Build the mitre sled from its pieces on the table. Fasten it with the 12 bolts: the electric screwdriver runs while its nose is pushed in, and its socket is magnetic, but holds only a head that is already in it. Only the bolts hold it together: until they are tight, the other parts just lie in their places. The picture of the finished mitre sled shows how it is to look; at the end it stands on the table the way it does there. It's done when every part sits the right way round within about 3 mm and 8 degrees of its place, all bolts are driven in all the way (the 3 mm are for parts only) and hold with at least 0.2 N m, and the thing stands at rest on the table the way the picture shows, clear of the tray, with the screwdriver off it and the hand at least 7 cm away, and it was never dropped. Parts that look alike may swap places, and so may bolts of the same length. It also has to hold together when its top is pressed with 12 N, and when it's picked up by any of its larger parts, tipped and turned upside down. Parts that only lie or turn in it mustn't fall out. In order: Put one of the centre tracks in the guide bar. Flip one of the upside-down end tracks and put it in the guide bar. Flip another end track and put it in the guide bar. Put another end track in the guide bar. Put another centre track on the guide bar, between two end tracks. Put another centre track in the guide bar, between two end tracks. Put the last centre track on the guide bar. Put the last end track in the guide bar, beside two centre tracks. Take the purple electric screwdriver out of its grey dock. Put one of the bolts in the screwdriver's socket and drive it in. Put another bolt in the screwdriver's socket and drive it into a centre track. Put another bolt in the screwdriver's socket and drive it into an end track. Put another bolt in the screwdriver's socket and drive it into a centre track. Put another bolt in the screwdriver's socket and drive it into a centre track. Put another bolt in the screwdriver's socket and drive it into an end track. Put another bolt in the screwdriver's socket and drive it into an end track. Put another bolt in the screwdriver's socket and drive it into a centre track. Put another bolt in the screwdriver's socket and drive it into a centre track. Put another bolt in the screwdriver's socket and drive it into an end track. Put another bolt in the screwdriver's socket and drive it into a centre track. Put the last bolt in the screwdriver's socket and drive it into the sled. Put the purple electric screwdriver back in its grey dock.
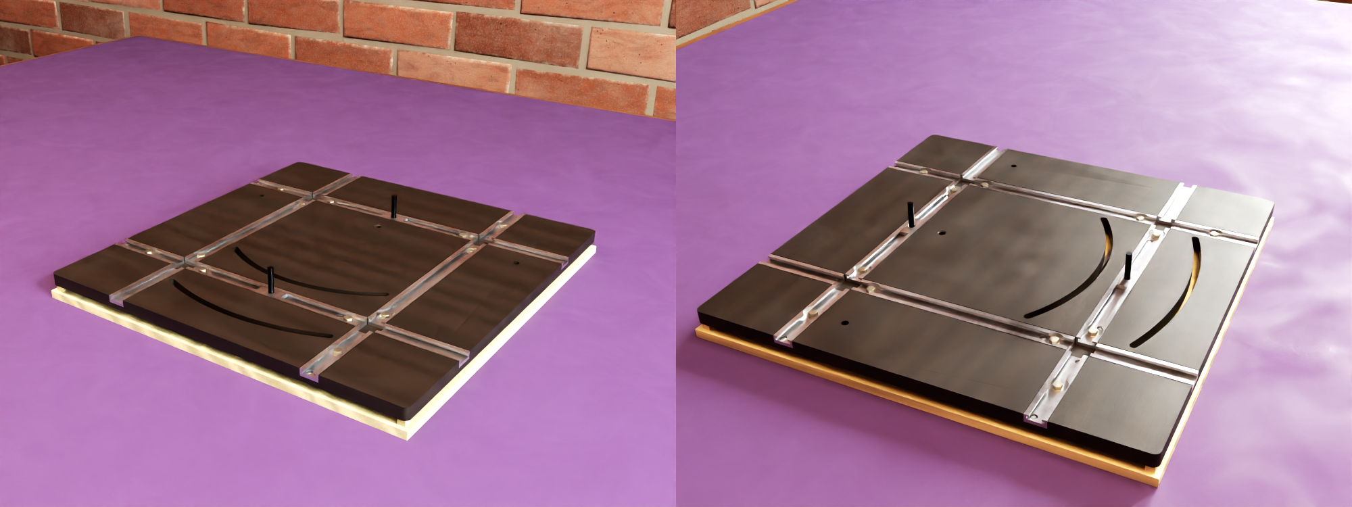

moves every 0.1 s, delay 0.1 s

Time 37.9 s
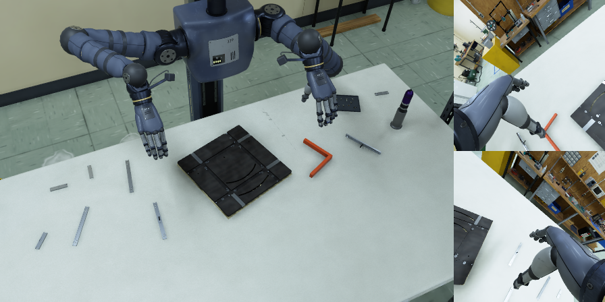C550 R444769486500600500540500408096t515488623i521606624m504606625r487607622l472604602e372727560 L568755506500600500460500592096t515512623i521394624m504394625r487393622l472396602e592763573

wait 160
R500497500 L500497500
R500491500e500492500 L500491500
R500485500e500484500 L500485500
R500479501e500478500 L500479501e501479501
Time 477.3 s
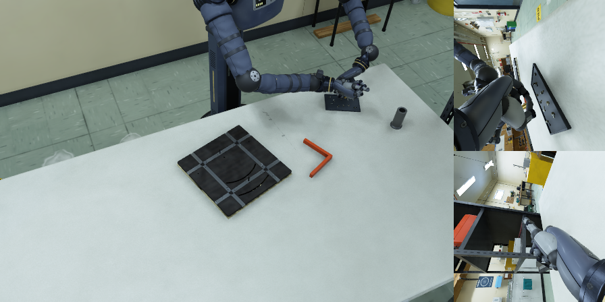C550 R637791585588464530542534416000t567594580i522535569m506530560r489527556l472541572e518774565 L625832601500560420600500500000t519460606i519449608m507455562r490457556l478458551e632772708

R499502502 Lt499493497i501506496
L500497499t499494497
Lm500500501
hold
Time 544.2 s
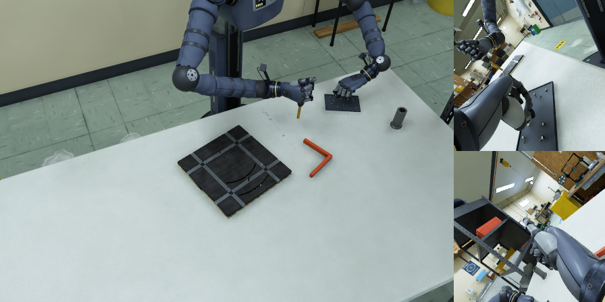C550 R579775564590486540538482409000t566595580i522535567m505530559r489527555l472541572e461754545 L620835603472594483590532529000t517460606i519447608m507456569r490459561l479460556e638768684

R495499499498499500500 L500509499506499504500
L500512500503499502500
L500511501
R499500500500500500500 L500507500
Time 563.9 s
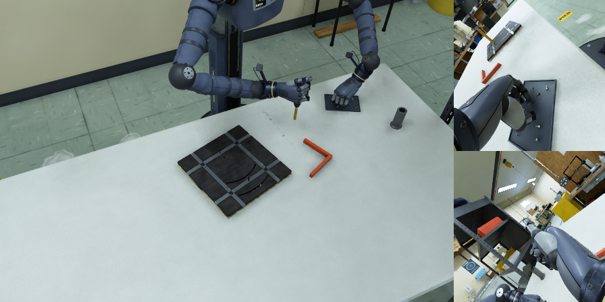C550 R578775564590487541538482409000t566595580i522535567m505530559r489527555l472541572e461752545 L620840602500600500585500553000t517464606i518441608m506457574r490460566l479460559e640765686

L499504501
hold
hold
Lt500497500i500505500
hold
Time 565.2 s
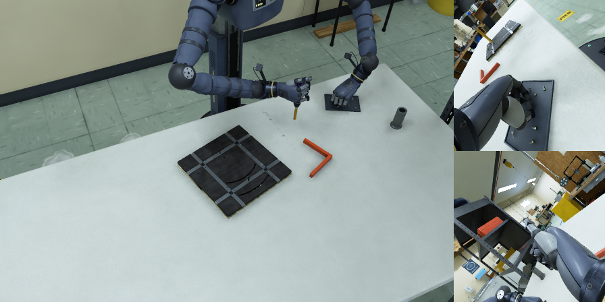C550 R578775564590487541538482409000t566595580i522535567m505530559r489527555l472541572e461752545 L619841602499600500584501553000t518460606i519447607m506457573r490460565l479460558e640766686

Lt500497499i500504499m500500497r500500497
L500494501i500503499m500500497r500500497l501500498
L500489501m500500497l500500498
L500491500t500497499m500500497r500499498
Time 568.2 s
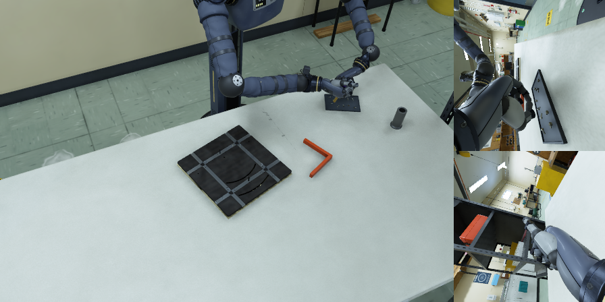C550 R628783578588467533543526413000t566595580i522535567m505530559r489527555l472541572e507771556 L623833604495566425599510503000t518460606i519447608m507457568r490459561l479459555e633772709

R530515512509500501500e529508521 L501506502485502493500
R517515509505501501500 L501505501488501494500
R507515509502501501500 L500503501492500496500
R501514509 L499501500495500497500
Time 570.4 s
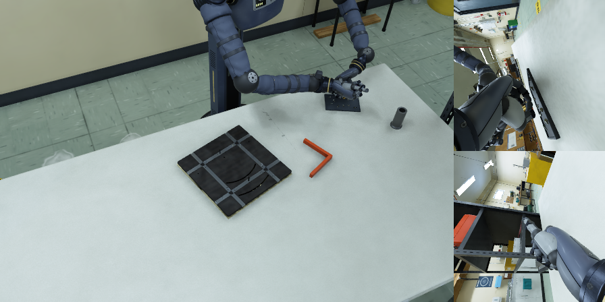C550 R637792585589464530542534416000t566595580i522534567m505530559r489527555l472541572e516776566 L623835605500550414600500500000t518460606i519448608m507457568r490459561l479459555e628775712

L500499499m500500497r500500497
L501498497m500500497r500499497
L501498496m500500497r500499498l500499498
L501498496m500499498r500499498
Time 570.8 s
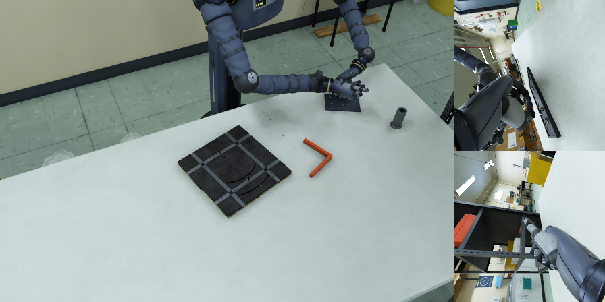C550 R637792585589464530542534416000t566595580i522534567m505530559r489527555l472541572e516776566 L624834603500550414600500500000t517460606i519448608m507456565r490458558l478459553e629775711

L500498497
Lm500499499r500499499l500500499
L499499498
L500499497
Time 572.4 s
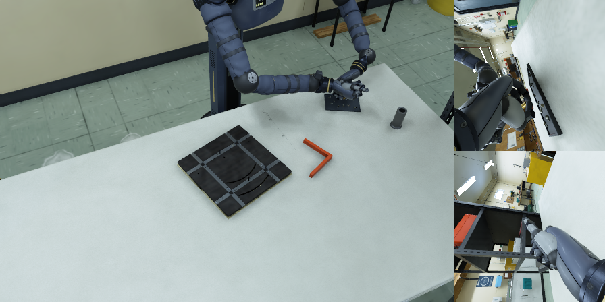C550 R636792585588464530542533416000t566595580i521534566m505530559r489527555l472541572e516776566 L624835601500550414600500500000t517460606i519447608m507455563r490457556l478459551e629776709

hold
hold
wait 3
L500499500502500500500t500494497i501507495
L500498500504500500500
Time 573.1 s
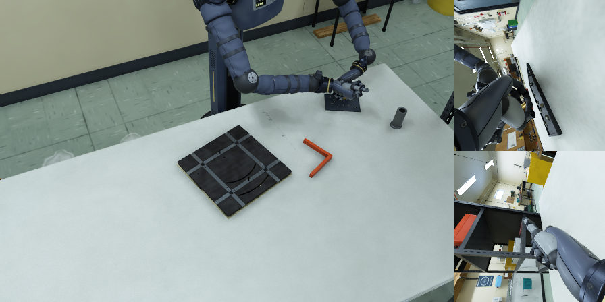C550 R636792585588464530542533416000t566595580i521534566m505530559r489527555l472541572e516776566 L624835601500550414600500500000t517460606i519448608m507455563r490457556l478459551e629776709

L500498501507500500500
L500498501511500500500i502508495
L500497501513500500500
L500497501513500500500
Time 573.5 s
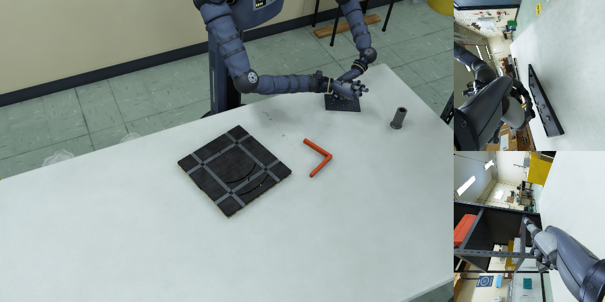C550 R636792585588464530542533416000t566595580i521534566m505530559r489527555l472541572e516776566 L624834602500561421600500500000t518460606i520448608m507455563r490457556l478459551e633772707

L499498501511500500500i500507495
L499498500508500500500
L500498500t501494497
L500498500
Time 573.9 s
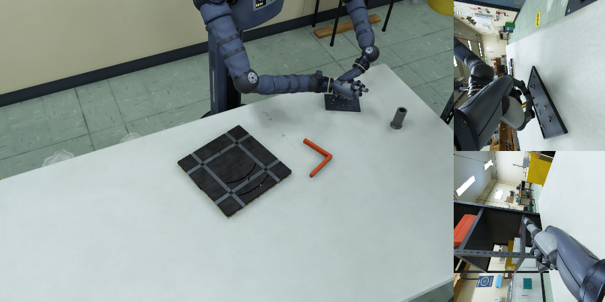C550 R636792585588464530542534416000t566595580i521534566m505530559r489527555l472541572e516776566 L624834602500571430600500500000t517460607i520448608m507455563r490457556l478459551e635769705

L499497499498501500500
L500496498494501500500
L500495497492500500500
R500501501500500500500 L500495497491499500500
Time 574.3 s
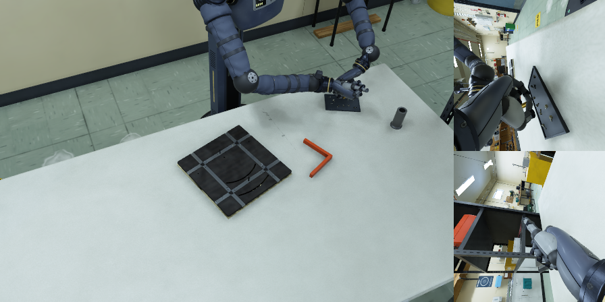C550 R637792584589464530542534416000t566595580i521534566m505530559r489527555l472541572e516776565 L624834602499568426600501499000t518460607i520448608m507455563r490457556l478459551e634770706

L500495496492500500500
L500495497494500500500
L500496497496500500500
hold
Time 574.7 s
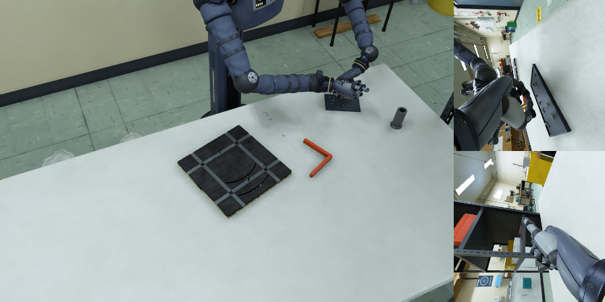C550 R637791584588465530542534416000t566595580i521534566m505530559r489527555l472541572e516776565 L624832601499560420600501499000t519460607i520448608m507455563r490457556l478459551e633772708

hold
hold
hold
Lt498495497i500505496
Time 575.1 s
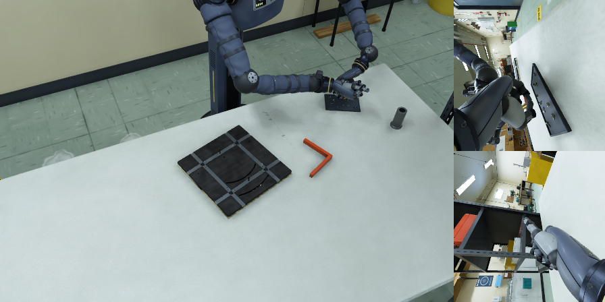C550 R637791584588465531542533416000t566595580i521534566m505530559r489527555l472541572e516776565 L624832601499560420600501499000t519460607i520448607m507455563r490457556l478459551e632772708

L500498499t498496498i500504497
L500500500t498497498
L501501500t499498499i501503499m500500501l501500501
L500502501i500502500m500501502r500501501
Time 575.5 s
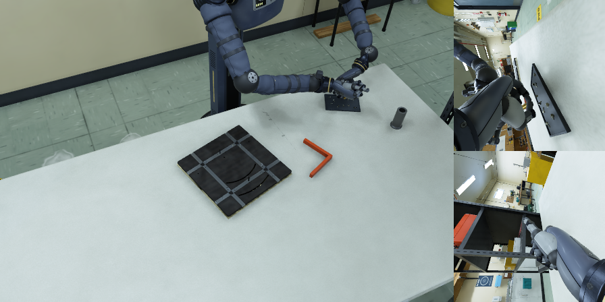C550 R637791584588465531542533416000t566595580i521534566m505530559r489527555l472541572e516776565 L624833601499560420600501499000t519460607i519449606m507455563r490457556l478459551e632772708

L500505503m500501503r500501502l501501502
Ri500500497l500499498 L500507505i500501500r500501503
Rr500501497 L499508506t500497498m500500502l500501502
R500498500 L500507505m500500502
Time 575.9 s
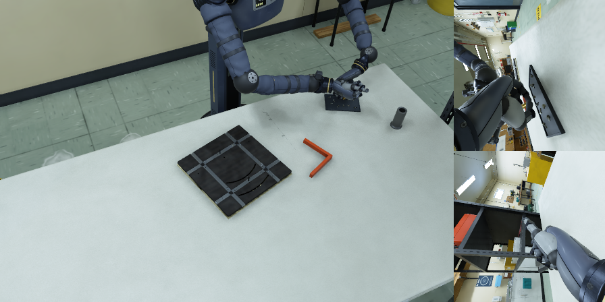C550 R636792585588464530542533416000t566595580i521534566m505530559r489527555l472541572e516776566 L624835603499559420600501499000t518460607i519449607m507456566r490458559l479459553e631773709

L500505503t500498499m500500502r500500501l500500502
L499502502i500501500m500500502r500501501
Lr500501502
hold
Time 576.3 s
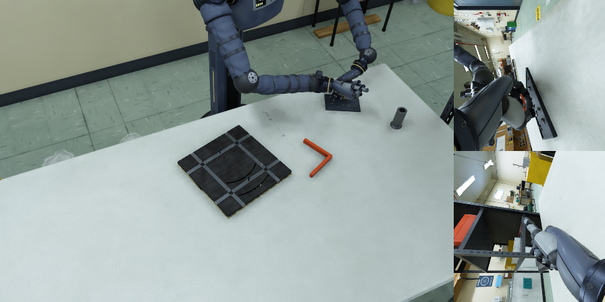C550 R637792585588464530542534416000t566595580i521534566m505530559r489527554l472541572e516776566 L624837604499559420600501499000t518459606i519449607m507456568r490459560l478460555e631773709

Lm500500501
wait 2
L500500501
R500496498 L500499503t500500499i500499500m500500501r500500501l500501501
R499492496 L499496506500499500500t500503500i500496500m500501503r500500502l501501503
R492488491499501501500e493493488 L500493506501497500500t500505500i499493500m499500505r500501504l500501504
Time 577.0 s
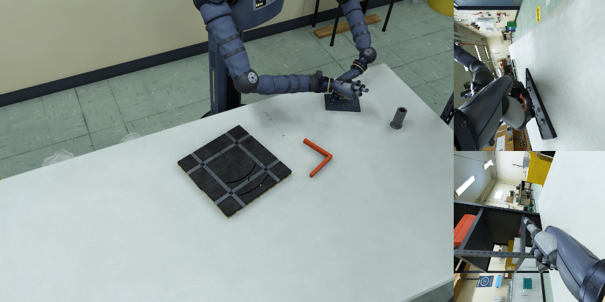C550 R637791584588464530542534416000t566595580i521534566m505530559r489527554l472541572e516775565 L624837605499560420600500499000t518459606i519448607m507456569r490459562l478460556e631773710

R483487488498502502500 L502491505503495500500m499501503l501501503
R471488486496504503500 L503490500506491500500m500500502l500500502
R460491486494506504500e466495481 L504489496508488501500m500500501r500500501
R451493486493508504500 L505489493508486501500
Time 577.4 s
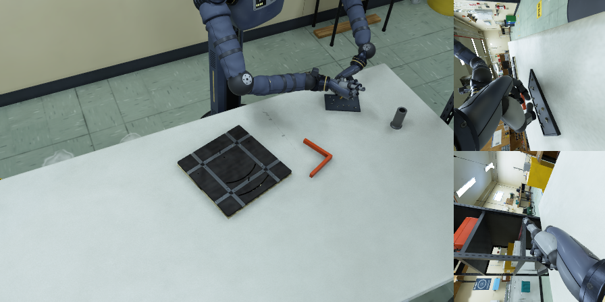C550 R627786579591468527537531413000t566595580i521534566m505530559r489527554l472541572e505773557 L625833606507565424599501510000t518464606i518442607m506457573r490460565l479461559e634768713

R448494487493508504500e458493484 L506490492509485501500
R447495487493508504500 L506491492509486502500
R448495487492508504500e458491489 L506491492510486503500
R448496486492508504500 L506490491510486504500
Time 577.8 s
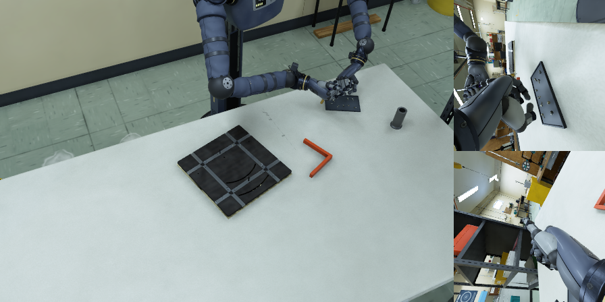C550 R605784572596477519524524406000t566595580i521534566m505530559r489527554l472541572e486770551 L628829603520574436595500531000t518464606i518442607m506457574r490460566l479461560e638763711

R447496486492509503500e458490495 L507489490510486505500
R447496486492509503500 L507491490511486506500
R448496486493508503500 L507491491511487506500
R449497486493508502500e460486501 L507492491511488507500
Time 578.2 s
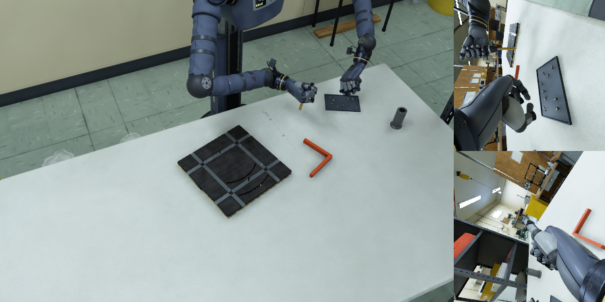C550 R582783565598484508511513401000t566595580i521534566m505530559r489527554l472541572e467765549 L632826599526585454587501550000t518464606i518442607m506457574r490460566l479461560e642759705

R449496487493509502500i500500497 L508492490511488507500
R449496488493509502500 L509493490511488508500
R448496488492509502500 L509493490511489509500
R447497487492509501500e464479507 L509493491511490510500
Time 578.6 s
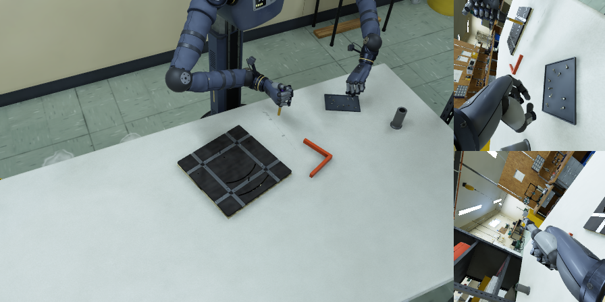C550 R560782559599488497497503400000t566595580i521534566m505530559r489527554l472541572e450757551 L635823596522594473576501565000t518464606i518442607m506457574r490460566l479461560e644758698

R448497487492508501500 L509494490511490510500e503495479
R449497487493508501500 L509495491511491510500
R450497486493509501500 L509495491510492511500
R450497487493509501500 L507498493508493510500
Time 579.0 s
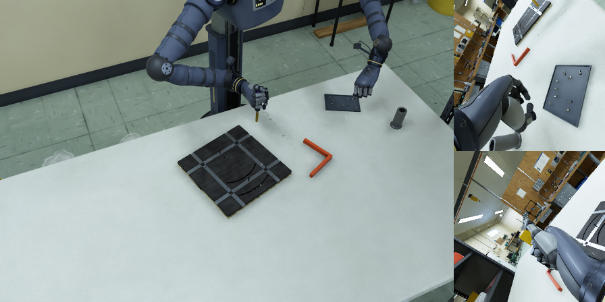C550 R538780553598489485484492402000t566595580i521534566m505530559r489527554l472541572e436747555 L639821593509599491566501575000t518464606i518442607m506457574r490460566l479461560e644757688

R452499488493508501500 L506502494507494507500
R462504491494506500500 L503505497504497504500
R475509493496505500500 L502505498502499502500
R488515496 L501504500
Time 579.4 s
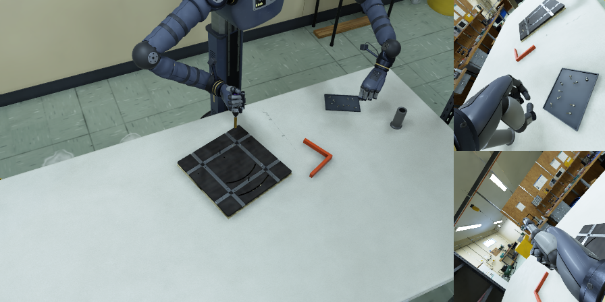C550 R519781547596488476474482405000t566595580i521534566m505530559r489527554l472541572e429741559 L641822591500600500561500579000t518464606i518442607m506457574r490460566l479461560e644758683

R497519498
R500517499
R500511500i500500497 L500500500
hold
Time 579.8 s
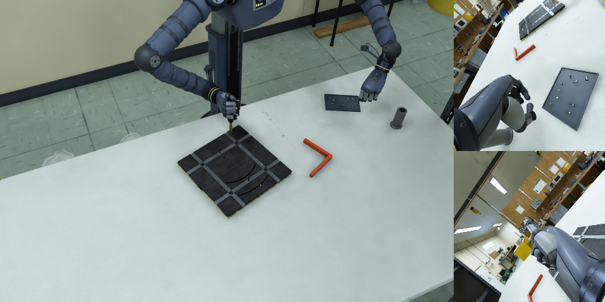C550 R517788546596487475473481406000t566595580i521534566m505530559r489527554l472541572e432746559 L641822591499600500561500579000t518464606i518442607m506457574r490460566l479461560e644758683

R500501501
hold
hold
Rr500501497
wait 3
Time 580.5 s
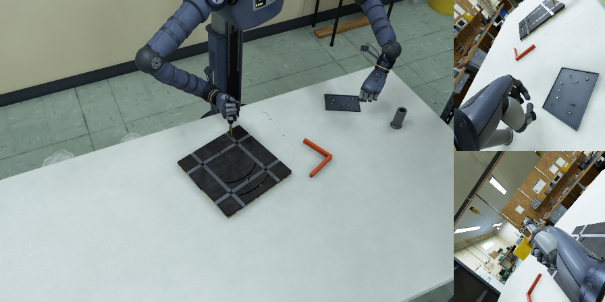C550 R517789546596488475473481406000t566595580i521534566m505530559r489527554l472541572e432746559 L641823591499600500561500579000t518464606i518442607m506457574r490460566l479461560e644758683

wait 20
R500500500
R500501500
R500502501
R500503501
R500503500
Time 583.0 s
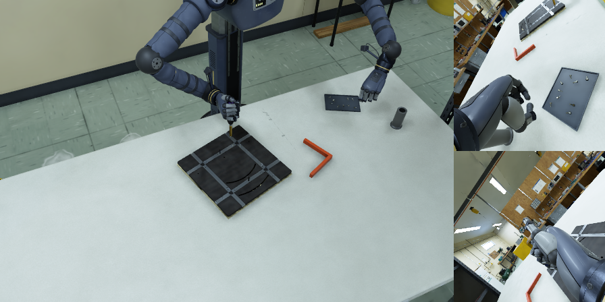C550 R517790547596488475473482406000t566595580i521534566m505530559r489527554l472541572e432747558 L641823591499600500561500579000t518464606i518442607m506457574r490460566l479461560e644758683

R500503500
R500502500
R500501500
hold
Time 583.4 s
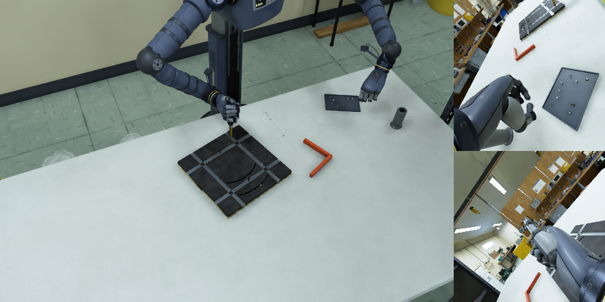C550 R517791546596488475473481406000t566595580i521534566m505530559r489527554l472541572e433748558 L641823591499600500561500579000t518464606i518442607m506457574r490460566l479461560e644758683

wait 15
R500500501
R500501501
R500502500
R500502500e504501497
R501503500
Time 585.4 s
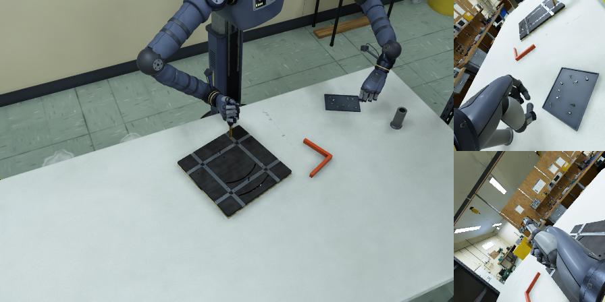C550 R517792546596488475473481406000t566595580i521534566m505530559r489527554l472540572e433748558 L641822591499600500561500579000t518464606i518442607m506457574r490460566l479461560e644758683

R501504500
R500505500
hold
hold
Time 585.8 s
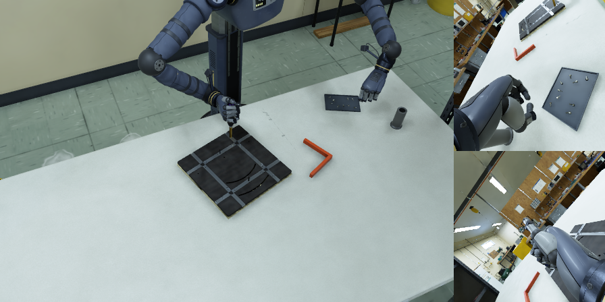C550 R517792546596488475473481406000t566595580i521534566m505530559r489527554l472540572e434748558 L641822591499600500561500579000t518464606i518442607m506457574r490460566l479461560e644758683

R500504500
hold
hold
hold
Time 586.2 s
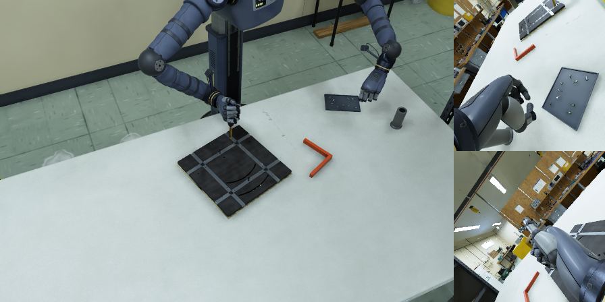C550 R518793547596489475473481406000t566595580i521534566m506530559r489527554l472540572e434748558 L641822591499600500561500579000t518464606i518442607m506457574r490460566l479461560e644758683

R499504500
hold
hold
hold
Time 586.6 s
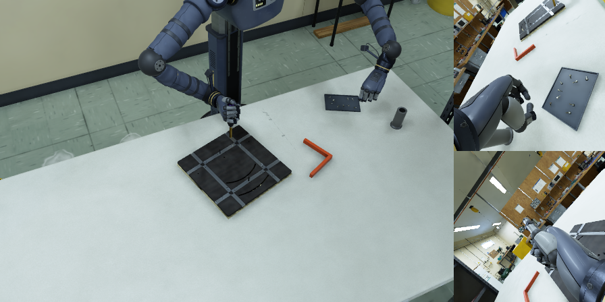C550 R517793547596489475473481406000t566595580i521534566m506530559r489527554l472540572e434748558 L641822591499600500561500579000t518464606i518442607m506457574r490460566l479461560e644758683

hold
hold
hold
hold
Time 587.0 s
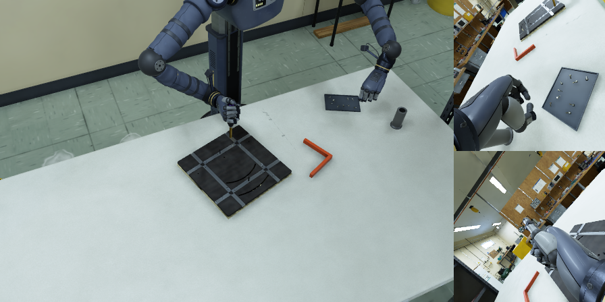C550 R517793547596489475473481406000t566595580i521534566m506530559r489527554l472540572e434749558 L641822591499600500561500579000t518464606i518442607m506457574r490460566l479461560e644758683

R500504500
hold
hold
hold
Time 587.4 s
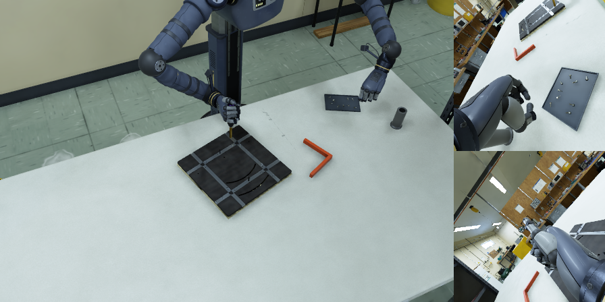C550 R518793547596489475473481406000t566595580i521534566m506530559r489527554l472540572e434749558 L641822591499600500561500579000t518464606i518442607m506457574r490460566l479461560e644758683

hold
R499503499
hold
hold
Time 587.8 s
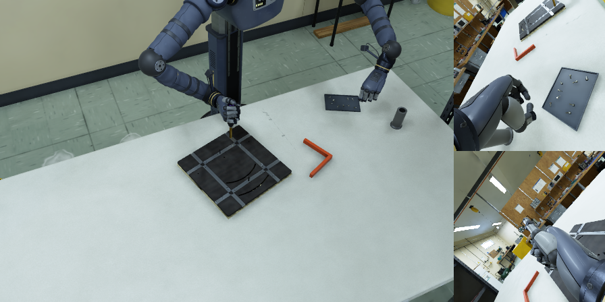C550 R518793546596489475473481406000t566595580i521534566m506530559r489527554l472540572e434749558 L641822591499600500561500579000t518464606i518442607m506457574r490460566l479461560e644758683

hold
hold
hold
hold
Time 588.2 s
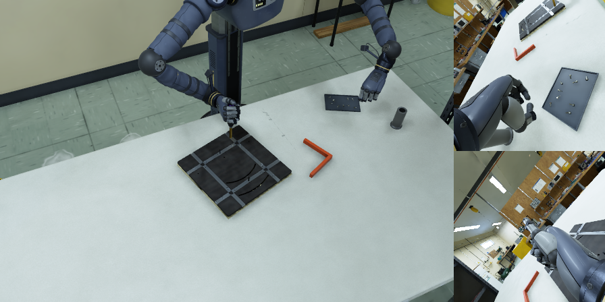C550 R518793546596489475473481406000t566595580i521534566m506530559r489527554l472540572e434749558 L641822591499600500561500579000t518464606i518442607m506457574r490460566l479461560e644758683

hold
hold
hold
R500504500
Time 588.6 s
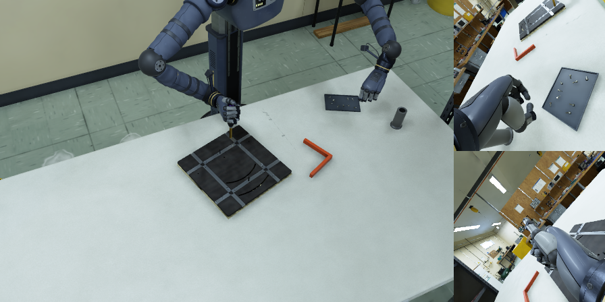C550 R518793546596489475473481406000t566595580i521534566m506530559r489527554l472540572e434749558 L641822591499600500561500579000t518464606i518442607m506457574r490460566l479461560e644758683

hold
R499504500
hold
R499504500i500500497r499501497l500500498
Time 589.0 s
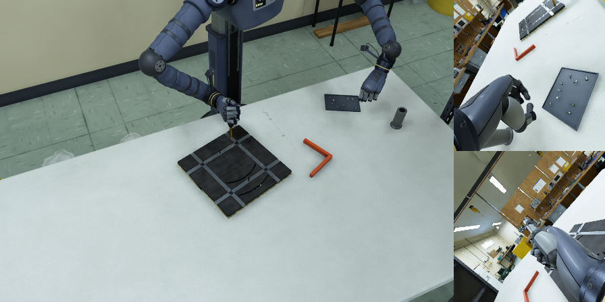C550 R518794547596489475473481406000t566595580i521534565m506530558r489527554l472540571e434749558 L641822591499600500561500579000t518464606i518442607m506457574r490460566l479461560e644758683

hold
R500504500
hold
hold
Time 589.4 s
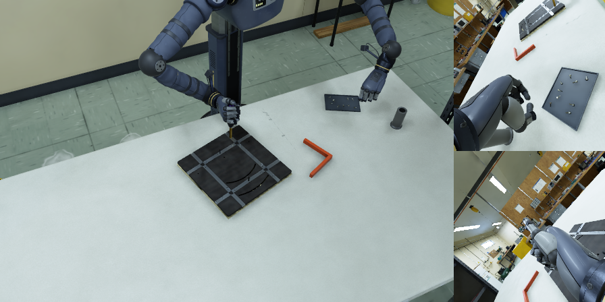C550 R518794547596489475473481406000t566595580i521534566m506530559r489527554l472540572e434749558 L641822591499600500561500579000t518464606i518442607m506457574r490460566l479461560e644758683

R500505500
hold
hold
hold
